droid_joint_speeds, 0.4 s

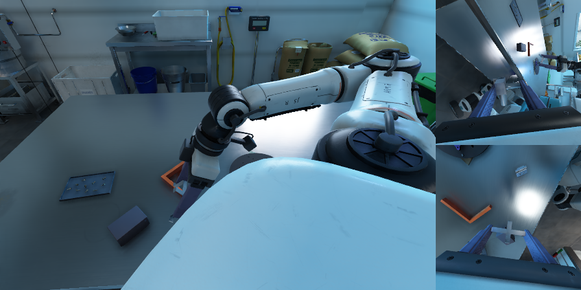R joints 88 101 -96 144 -99 60 12, 330 -293 891, 34 26 -91, -54 84 4, 88. L joints 90 77 -106 109 -39 61 4, 365 192 914, -10 -80 -60, -6 -59 80, 63. Torso joints 328. Base. Head -62 41. Camera 110 -74 1306, 36 -67 -65, -88 -47 0

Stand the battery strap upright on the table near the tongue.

[0.02, 0.08, -0.03, 0.01, 0.00, 0.00, -0.02, 0.39, 0.03, -0.08, -0.04, -0.04, 0.02, -0.01, -0.01, 0.58, 0.001, 0.000, 0.000, -0.616, 0.00, 0.00]
